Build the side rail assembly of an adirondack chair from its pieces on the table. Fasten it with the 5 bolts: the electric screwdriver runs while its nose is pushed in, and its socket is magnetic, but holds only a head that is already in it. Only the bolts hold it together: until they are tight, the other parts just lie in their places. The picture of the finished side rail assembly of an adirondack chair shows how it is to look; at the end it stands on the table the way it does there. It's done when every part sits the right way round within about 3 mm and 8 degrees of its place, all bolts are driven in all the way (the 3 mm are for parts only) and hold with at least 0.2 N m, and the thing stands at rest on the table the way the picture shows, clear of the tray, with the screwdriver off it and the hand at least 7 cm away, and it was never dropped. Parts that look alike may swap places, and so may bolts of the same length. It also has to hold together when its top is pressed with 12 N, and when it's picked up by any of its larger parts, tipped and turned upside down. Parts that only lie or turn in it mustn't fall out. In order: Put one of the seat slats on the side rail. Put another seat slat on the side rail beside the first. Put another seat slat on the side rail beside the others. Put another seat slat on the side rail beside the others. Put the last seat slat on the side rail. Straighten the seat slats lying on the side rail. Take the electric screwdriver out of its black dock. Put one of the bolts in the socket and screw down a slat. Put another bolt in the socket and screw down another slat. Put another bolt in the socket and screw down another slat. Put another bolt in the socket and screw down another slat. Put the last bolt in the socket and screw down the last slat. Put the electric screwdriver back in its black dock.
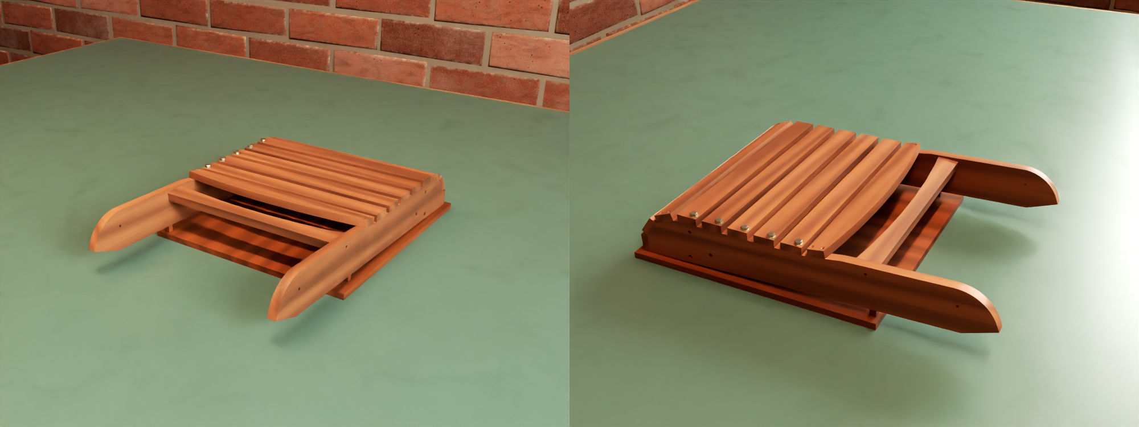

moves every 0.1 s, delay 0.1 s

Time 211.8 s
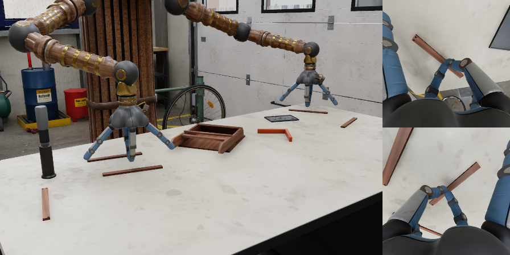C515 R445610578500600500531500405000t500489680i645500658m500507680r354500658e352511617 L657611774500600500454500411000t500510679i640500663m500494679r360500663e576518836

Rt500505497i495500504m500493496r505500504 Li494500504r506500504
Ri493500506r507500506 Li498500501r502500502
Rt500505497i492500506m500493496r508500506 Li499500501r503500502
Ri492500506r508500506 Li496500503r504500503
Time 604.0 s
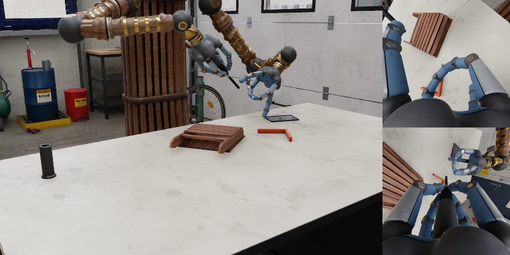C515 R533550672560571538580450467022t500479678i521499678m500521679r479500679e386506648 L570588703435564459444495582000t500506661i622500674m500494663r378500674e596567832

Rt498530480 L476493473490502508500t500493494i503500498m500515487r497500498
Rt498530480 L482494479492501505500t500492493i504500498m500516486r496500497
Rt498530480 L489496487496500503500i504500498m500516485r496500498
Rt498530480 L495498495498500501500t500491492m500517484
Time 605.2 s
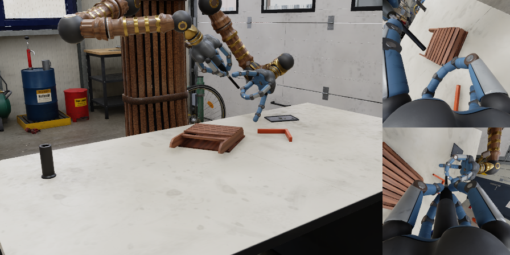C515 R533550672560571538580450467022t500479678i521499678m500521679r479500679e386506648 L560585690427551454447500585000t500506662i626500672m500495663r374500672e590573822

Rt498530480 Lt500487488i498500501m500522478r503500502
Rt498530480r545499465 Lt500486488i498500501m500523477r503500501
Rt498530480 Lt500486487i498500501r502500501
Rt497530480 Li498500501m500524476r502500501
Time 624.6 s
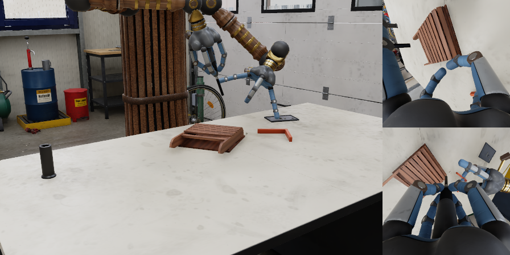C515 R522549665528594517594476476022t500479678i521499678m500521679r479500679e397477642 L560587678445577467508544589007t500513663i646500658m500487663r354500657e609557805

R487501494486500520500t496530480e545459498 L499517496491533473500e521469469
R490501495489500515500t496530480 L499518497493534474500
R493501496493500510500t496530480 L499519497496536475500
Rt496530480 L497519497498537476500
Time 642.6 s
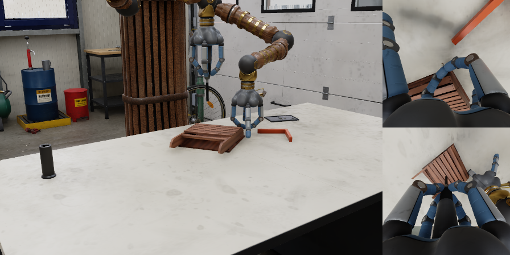C515 R516551662500600499598500478022t500479678i521499678m500521679r479500679e416458640 L560616675499600500599501489000t500507662i639500664m500492662r362500663e616527762

Rt495530480 L501505501
Rt495530480 L501509501
Rt495530480 L500512501
Rt495530480 L499512501
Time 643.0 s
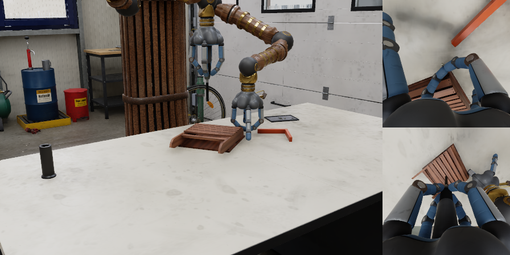C515 R516551662500600499598500478022t500479678i521499678m500521679r479500679e416458640 L560619675499600500599501489000t500507662i638500664m500492662r362500663e616528762

Rt495530480 L499509501
Rt495530480 L499504500t500499499m500502499
Rt495530480 L499501500t500501500m500501500
Rt495530480 Lm500499500
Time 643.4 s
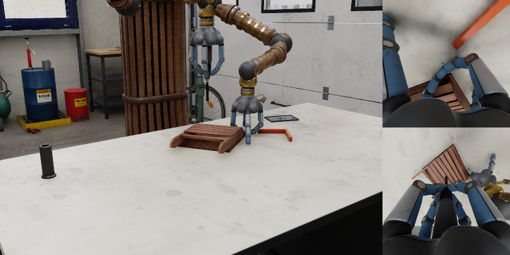C515 R516551662500600499598500478022t500479678i521499678m500521679r479500679e416458640 L560623675499600500599501489000t500507662i639500664m500492662r362500663e614531762

Rt495530480 Lt500502500m500498500
Rt495530480 Lt500502500m500497500
Rt495530480 Lt500503500m500496500
Rt495530480 Lt500503500m500496500
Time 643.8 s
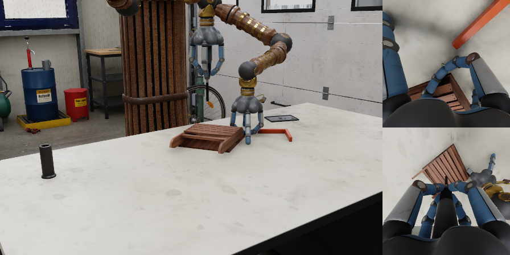C515 R516551662500600499598500478022t500479678i521499678m500521679r479500679e416458640 L560623675499600500599501489000t500510662i639500664m500490662r362500663e614531762

Rt495530480
Rt495530480
Rt495530480 Lt500501500
Rt495530480
Rt495530480
Rt495530480 L500500502i499500501
Rt495530480 L500500504
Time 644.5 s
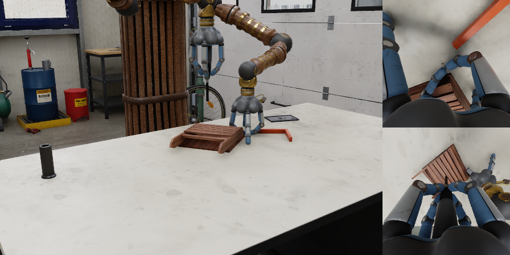C515 R516551662500600499598500478022t500479678i521499678m500521679r479500679e416458640 L560623675499600500599501489006t500513662i639500664m500487662r362500663e614531762

Rt495530480 L500500504
Rt495530480 L500502502i500499500
Rt495530480 L500503501i499500501
Rt495530480 L500504501
Rt495530480 Li499500501r501500501
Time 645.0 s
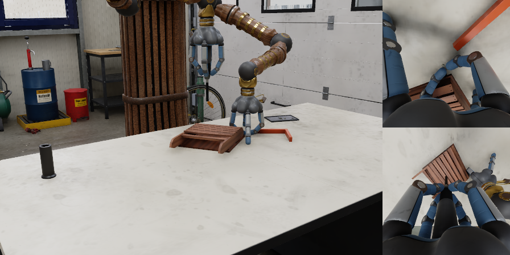C515 R516550662500600499598500478022t500479678i521499678m500521679r479500679e416458640 L560623676499600500599501489005t500512662i639500664m500487662r361500663e614531762

Rt495530480 Li498500501
Rt495530480 Lt500496501i507500494m500504501r493500495
Rt495530480
Rt495530480
Rt495530480 Lt500497501m500503501
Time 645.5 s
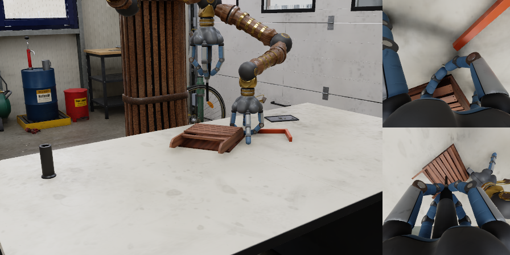C515 R516551662500600499598500478022t500479678i521499678m500521679r479500679e416458640 L560623676499600500599501489001t500510661i642500661m500490662r357500660e614531762

Rt495530480 L500501502t500498498m500504497
Rt495530480r544499466 L500497503t500494495i497500503m500511492r503500503
Rt495530480 L500492502t500494494i495500504m500511490r505500504
Rt495530480 L500488501t500492495i494500505m500512491r506500505
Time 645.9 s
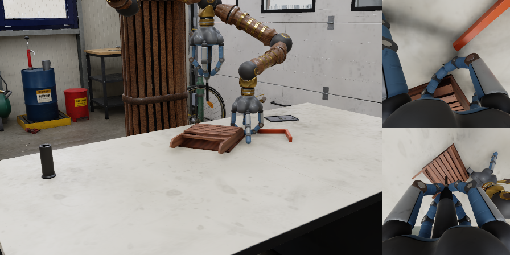C515 R516551662500600499598500478022t500479678i521499678m500521679r479500679e416458640 L560623676499600500599501489000t500507661i645500658m500492661r355500659e615531763

Rt495530480r545499466 L500486501t500495496i495500504m500508494r504500503
Rt495530480 L501486501t500498499i495500504m500504498r505500503
Rt495530480 L501490501i497500502m500503498r503500502e502493496
Rt495530480r544499466 Li499500500
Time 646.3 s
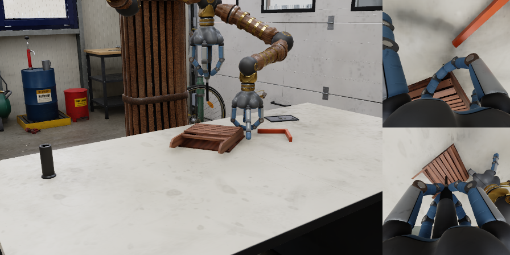C515 R516550662500600499598500478022t500479678i521499678m500521679r479500679e416458640 L560618676499600500599501489000t500507662i638500664m500492662r362500664e616529763

Rt495530480 Lm500504498r499500499
Rt495530480 L500499501
Rt495530480 Li501500499r499500499
Rt495530480r545499466
Rt495530480 Lt500497498i501500500
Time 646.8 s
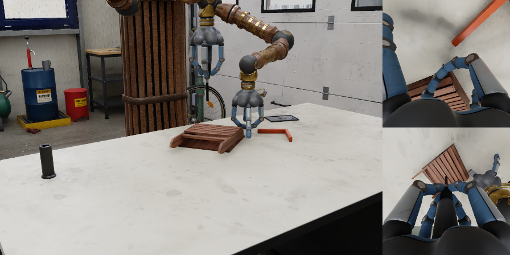C515 R516551662500600499598500478022t500479678i521499678m500521679r479500679e416458640 L560617676499600500599501489000t500507662i637500664m500493662r363500664e617527762

Rt495530480 Lr499500500
Rt495530480r544499466
Rt495530480
Rt495530480
Rt495530480
Rt495530480
Rt495530480
Rt495530480
Rt495530480
Rt495530480
Rt495530480
Rt495530480
Rt495530480
Rt495530480i461499470
Rt495530480
Rt495530480
Rt495530480
Rt495530480
Rt495530480
Rt495530480
Rt495530480
Rt495530480
Rt495530480
Rt495530480
Rt495530480
Rt495530480
Rt495530480
Rt495530480
Rt495530480
Rt495530480
Rt495530480
Rt495530480
Rt495530480
Rt495530480
Rt495530480
Rt495530480
Rt495530480
Rt495530480
Rt495530480
Rt495530480
Rt495530480 Lm501504497
Rt495530480
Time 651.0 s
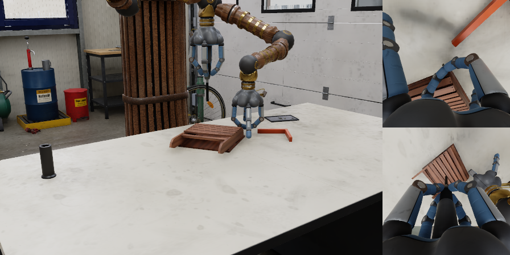C515 R516551662500600499598500478022t500479678i521499678m500521678r479500679e416458640 L560617676499600500599501489000t500507662i638500664m500493662r362500664e617527762

Rt495530480i461500470
Rt495530480
Rt495530480
Rt495530480
Rt495530480
Rt495530480
Rt495530480
Rt495530480
Rt495530480
Rt495530480
Rt495530480
Rt495530480
Rt495530480
Rt495530480
Rt495530480
Rt495530480
Rt495530480
Rt495530480
Rt495530480
Rt495530480
Rt495530480
Rt495530480
Rt495530480
Rt495530480
Rt495530480
Rt495530480
Rt495530480 Lm500503498
Rt495530480
Rt495530480
Rt495530480
Rt495530480
Rt495530480
Rt495530480
Rt495530480
Rt495530480r544499467
Rt495530480
Rt495530480
Rt495530480
Rt495530480
Rt495530480
Rt495530480
Rt495530480
Rt495530480
Rt495530480
Rt495530480 L500497501500498500500
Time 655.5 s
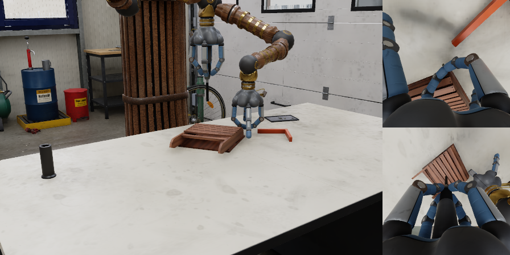C515 R516551662500600499598500478022t500479678i521499678m500521679r479500679e416458640 L560617676499600500599501489000t500507662i638500664m500493662r362500664e617527762

Rt495530480 L500494501499494502500
Rt495530480 L500488501497488505500
Rt495530480 L500482501496480509500
Rt495530480 L500477502495472513500
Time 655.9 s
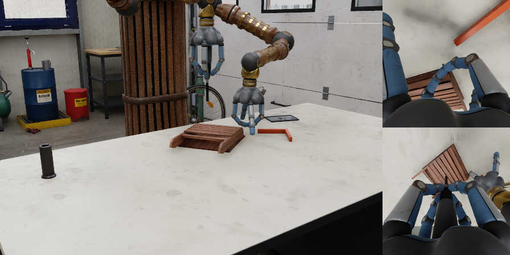C515 R516551662500600499598500478022t500479678i521499678m500521679r479500679e416458640 L560613676494600497600506503000t500507662i638500664m500493662r362500664e618529765

Rt495530480 L501474503496464517500e502523539
R500496502t495530480 L500474505498460521500
R501491502t495530480 L500475505500459524500
R504487504502500496500t495530480 L501476504502460526500e487533540
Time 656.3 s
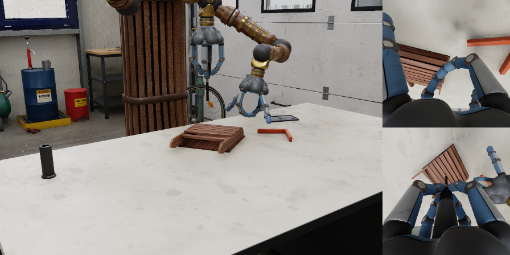C515 R516550662500600499598500478022t500479678i521499678m500521679r479500679e416458640 L560602676472595484577532555000t500507662i638500664m500493662r362500664e619539782

R509487507508500488500t495530480e477515499 L502476504504461527500
R511491509513500482500t495530480 L501477505507463529500
R510496509514499479500t495530480 L498478507509466530500
R510501509514499478500t495530480e458554505 L498480512512468532500e474532528
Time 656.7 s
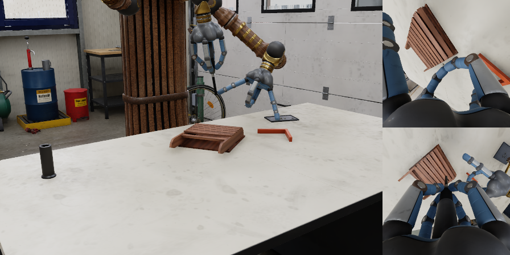C515 R520546665516598510596487477022t500479678i521499678m500521679r479500679e407464640 L560592678452582470524545586000t500507662i638500664m500493662r362500664e612553800

R511503509515500478500t495530480 L500484518514469534500
R513506510515500478500t495530480e465566512 L501489522514473532500
R515509511515500478500t495530480 L499495523513480528500
R514509510511501482500t495530480 L499501520510486522500e474518520
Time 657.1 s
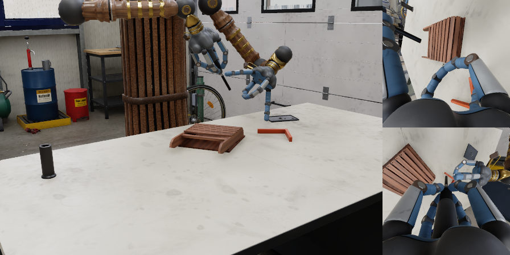C515 R528547669550581531586458471022t500479678i521499678m500521678r479500679e390489644 L560584685433560457459518589000t500507662i638500664m500493662r362500664e599567815

R510508508506501490500t495530480 L499505514507492515500
R506506506t495530480 L499505509504496508500
Rt495530480 L499503504502499503500
Rt495530480
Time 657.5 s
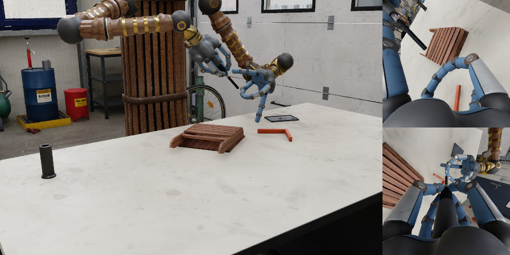C515 R532551672560571537580450467022t500479678i521499678m500521678r479500679e386506649 L559585690427550453446500584000t500507662i638500664m500493662r362500664e589574822

Rt495530480
Rt495530480
Rt495530480
Rt495530480
Rt495530480
Rt495530480
Rt495530480i461499470
Rt495530480
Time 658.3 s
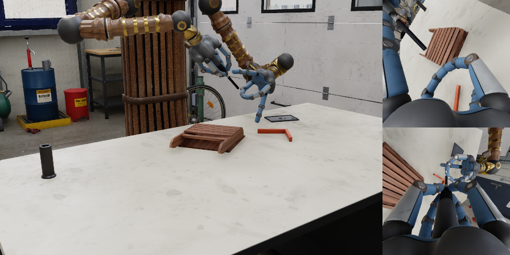C515 R532551672560571537580450467022t500479678i521499678m500521678r479500679e386506649 L559585690427551454447500585000t500507662i638500664m500493662r362500664e589573822

Rt495530481
Rt495530481
Rt495530481
Rt495530480
Rt495530480
Rt495530480
Rt495530480
Rt495530480
Rt495530480
Rt495530480
Rt495530480
Rt495530480
Rt495530480
Rt495530480
Rt495530480
Rt495530480
Rt495530480
Rt495530480
Rt495530480
Rt495530480
Rt495530480i461500470
Rt495530480
Rt495530480
Rt495530480
Rt495530480
Rt495530480
Rt495530480
Rt495530480
Rt495530480
Rt495530480
Rt495530480m497457467
Rt495530480
Rt495530480
Rt495530480
Rt495530480
Rt495530480
Rt495530480
Rt495530480
Rt495530480
Rt495530480
Rt495530480
Rt495530480
Rt495530480
Rt495530480m498457467
Rt495530480
Rt495530480
Rt495530480
Rt495530480
Rt495530480
Rt495530480
Rt495530480
Rt495530480
Rt495530480
Rt495530480
Rt495530480
Rt495530480
Rt495530480
Rt495530480
Rt495530480
Rt495530480
Rt495530480
Rt495530480
Rt495530480
Rt495530480
Rt495530480
Rt495530480
Rt495530480
Rt495530480
Rt495530480i461499470
Rt495530480
Rt495530480
Rt495530480
Rt495530480
Rt495530480
Rt495530480
Rt495530480
Rt495530480
Rt495530480
Rt495530480
Rt495530480
Rt495530480
Rt495530480
Rt495530480
Rt495530480
Rt495530480
Rt495530480
Rt495530480
Rt495530480
Rt495530480
Rt495530480
Rt495530480
Rt495530480
Rt495530480
Rt495530480
Rt495530480
Rt495530480
Rt495530480
Rt495530480
Rt495530480
Rt495530480
Rt495530480
Rt495530480
Rt495530480
Rt495530480
Rt495530480
Rt495530480
Rt495530480
Rt495530480
Rt495530480
Rt495530480
Rt495530480
Rt495530480
Rt495531480
Rt495531480
Rt495530480
Rt495530480i461499469
Rt495530480
Rt495531480
Rt495531480r544500468
Rt495530480
Rt495530480r544499467
Rt495530480
Rt495531480
Rt495531479
Rt495530480
Rt495530480
Rt495530480
Rt495531479
Rt495531479
Rt495530480
Rt495530480
Rt495530480
Rt495531480
Rt495531480
Rt495530480
Rt495530480
Rt495531480
Rt495531480
Rt495530480
Rt495530480
Rt495531480
Rt495531480
Rt495530480
Rt495530480
R500500502t495531480
R503503505501501501500t495531480 L500499501500500499500
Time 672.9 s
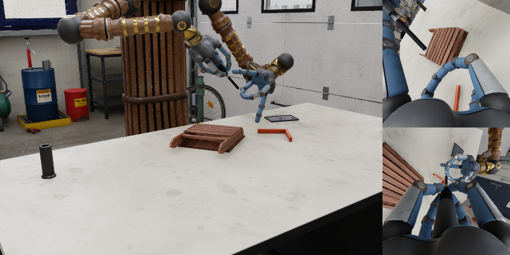C515 R532551672560571537580450467022t500479678i521499678m500521678r479499679e386506649 L559585690427551454447500585000t500507662i638500664m500493662r362500664e589573822

R506506508502502501500t495530480 L500499501500501498500
R507507509502503502500t495530480i461499470e509502498 L500499501500501497500
R506507508502503502500t495531479 L499499501501500497500
R503504505t495531479 L499499501
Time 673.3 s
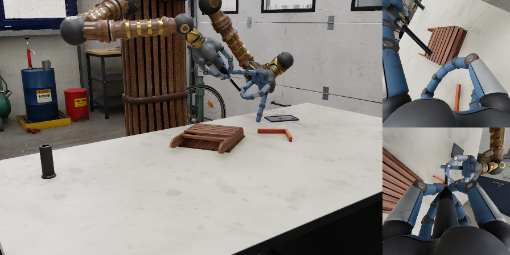C515 R535554675560571537580453463022t500479678i521499678m500521678r479499679e388507648 L560585690428553455448502585000t500507662i638500664m500493662r362500664e590572822

Rt495531480
R499498501t495530480
Rt495530480
Rt495531479
Rt495531479
Rt495531480
Rt495530480
Rt495530480
Rt495531479
Rt495531479
Rt495531480
Rt495530480
Rt495530480
Rt495531479
Rt495531479
Rt495531479
Rt495530480
Rt495530480
Rt495531479
Rt495531479
Rt495531479
Rt495530480
Rt495530480
Rt495531479
Rt495531479m498458467
Rt495531479
Rt495530480
Rt495530480
Rt495531479
Rt495531479
Rt495531479
Rt495530480
Rt495530480 Lm499503498
Rt495531479
Rt495531479
Rt495531479
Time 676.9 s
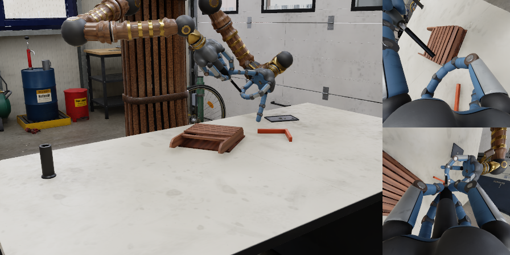C515 R536555676560571537580453462022t500479678i521499678m500521678r479500679e389508648 L560585690429554455447501585000t500507662i638500664m500493662r362500664e591572821

Rt495530480
Rt495530480
Rt495531479
Rt495531479
Rt495531479
Rt495530480
Rt495530480
Rt495531479i461500470 Lm500503498
Rt495531479
Rt495531479
Rt495531479
Rt495531479
Rt495531479
Rt495531479
Rt495531479
Rt495531479
Rt495531479
Rt495531479
Rt495531479
Rt495531479
Rt495531479i461499470
Rt495531479r544500467
Rt495531479
Rt495531479
Rt495531479
Rt495531479
Rt495531479
Rt495531479
Rt495531479
Rt495531479
Rt495531479
Rt495531479
Rt495531479
Rt495531479
Rt495531479
Rt495531479
Rt495531479
Rt495531479r544499466
Rt495531479
Rt495531479
Rt495531479
Rt495531479
Rt495531479
Rt495531479m499458467
Rt495531479
Rt495531479
Rt495531479r545499466
Rt495531479
Rt495531479
Rt495531479i461500470r544499466
Rt495531479
Rt495531479
Rt495531479
Rt495531479
Rt495531479
R500500502t495531479e503499498
R503504504t495531479
R505507505t495531479
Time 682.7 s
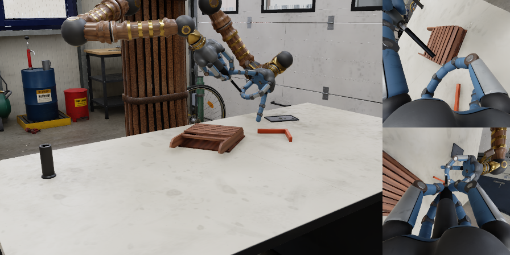C515 R536555676560571537580453462022t500479678i521499678m500521678r479500679e389508648 L560585690429554455447501585000t500507662i638500664m500493662r362500664e591572821

R506507505t495531479
R505506504t495531479
R503504503t495531479
R502503502t495531479
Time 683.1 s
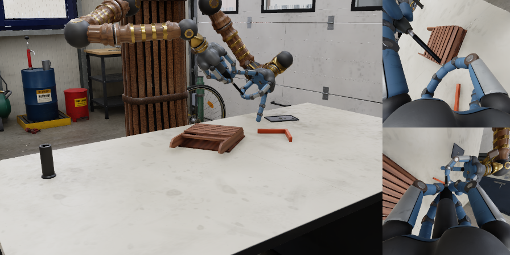C515 R539559677560571537580453462022t500479678i521499678m500521678r479500679e392510647 L560585690429554455447501585000t500507662i638500664m500493662r362500664e591572821

R502502502t495531479
Rt495531479e503499499
R500499502t495530479
Rt495531479 L499498501
